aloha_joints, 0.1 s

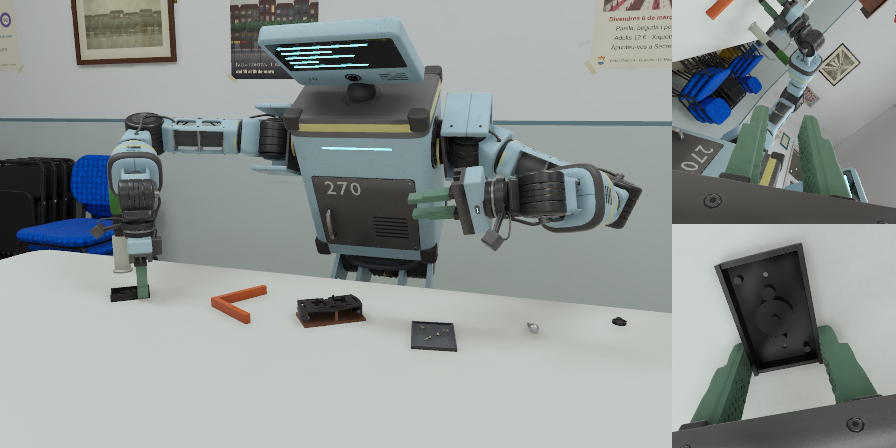R joints 133 69 -123 108 -93 68 90, 458 -405 16, 0 -1 -100, -78 -62 1, 50. L joints 76 63 -43 105 149 -65 -135, 463 199 234, -8 -98 -15, 49 -18 85, 24. Torso joints 353. Base. Camera 1408 363 397, -93 -31 -20, -32 95 0
[1.332, 1.108, -0.753, 1.826, 2.603, -1.140, -2.349, 0.22, 2.328, 1.208, -2.152, 1.886, -1.623, 1.195, 1.568, 0.46, 0.353, 0.000, 0.000, 0.000]

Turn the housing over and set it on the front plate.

[1.329, 1.099, -0.751, 1.831, 2.597, -1.129, -2.355, 0.58, 2.331, 1.210, -2.149, 1.888, -1.622, 1.200, 1.567, 0.32, 0.353, 0.000, 0.000, 0.000]
